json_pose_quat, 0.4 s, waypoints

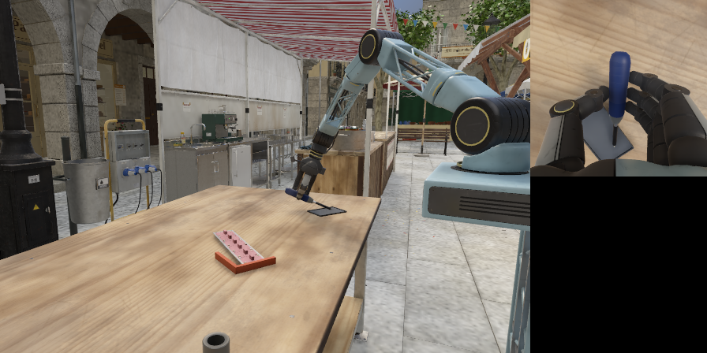R 767 -424 834, 33 14 -93, 40 -91 0, 25, tips 0 -26 175, 30 23 178, 0 22 178, -30 22 178. Base. Camera 82 1012 1177, 51 -84 -16, -86 -52 0
{"arm": {"position": [0.767, -0.424, 0.834], "rotation": [0.036, -0.962, -0.203, -0.179], "gripper": 0.025, "thumb": [0.000, -0.026, 0.175], "index": [0.030, 0.023, 0.178], "middle": [0.000, 0.022, 0.178], "ring": [-0.030, 0.022, 0.178]}, "base": [0.000, 0.000, 0.000]}

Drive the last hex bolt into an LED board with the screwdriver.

{"arm": {"position": [0.752, -0.430, 0.835], "rotation": [0.036, -0.962, -0.203, -0.180], "gripper": 0.010, "thumb": [0.000, 0.000, 0.164], "index": [0.030, 0.009, 0.174], "middle": [0.000, 0.007, 0.173], "ring": [-0.030, 0.007, 0.173]}}
